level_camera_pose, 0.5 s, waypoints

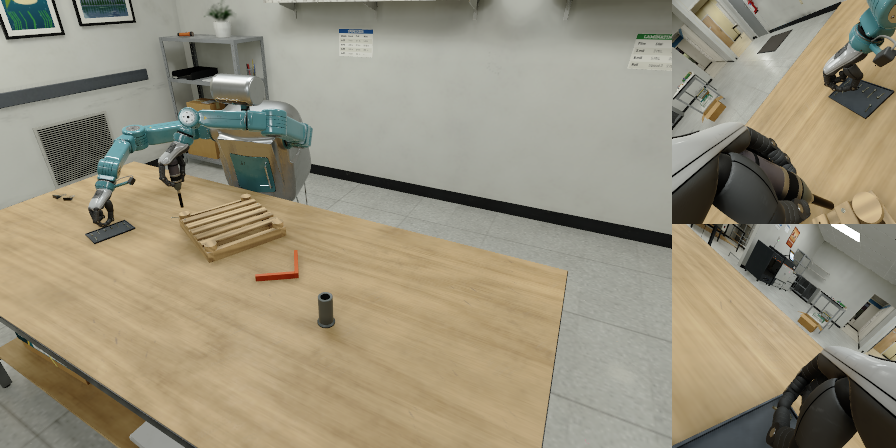R -858 724 1300, 8 98 -19, -24 -17 -96, 0, tips 18 39 106, 19 52 108, 7 45 62. L -570 555 1317, 6 100 3, 69 -7 72, 25, tips 18 -26 124, 24 -66 124, 6 -66 123. Base. Camera 761, -1 49 87, 100 2 0
R285681575508598481476483404000t500500500i500500500m500500500 L358639579506600503569493572025t500500500i500500500m500500500 B500500500

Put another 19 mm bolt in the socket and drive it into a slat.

R293674585505596473515473405000t501504498i501497498m500499500 L358636579506600503569493572010t502467486i498514495m500514493
